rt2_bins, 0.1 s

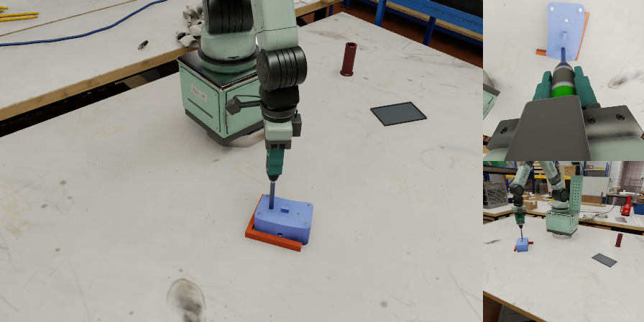R 357 -185 201, -1 0 -100, 79 -61 -1, 34. Camera 875 -688 816, -59 48 -65, 63 78 0

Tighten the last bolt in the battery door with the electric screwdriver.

0 128 128 127 128 128 128 255
